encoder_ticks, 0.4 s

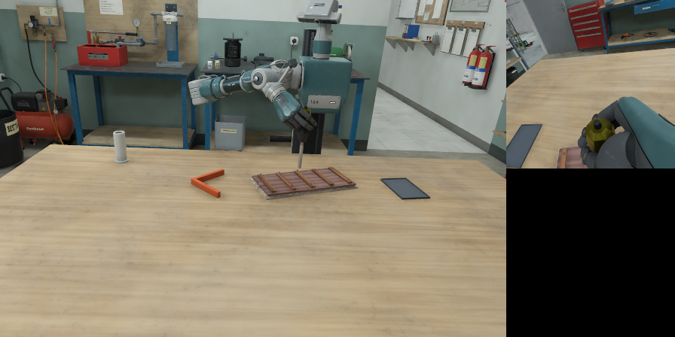R joints 63 68 -51 123 82 -51 72, 500 -94 193, -2 75 -66, 100 -1 -5, 0, tips 15 40 122, 24 48 123, 6 50 124, -10 44 55, -22 42 51. Torso joints 539. Base. Camera 1684 -306 527, -92 2 -38, 1 100 4
2764,2821,1466,3452,2982,1470,2868,0,15,40,122,24,48,123,6,50,124,-10,44,55,-22,42,51,539,0,0,2048

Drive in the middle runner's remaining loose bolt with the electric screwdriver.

2757,2830,1467,3459,2989,1478,2860,0,13,68,108,20,39,119,5,34,112,-10,42,57,-21,41,51,539,0,0,2048
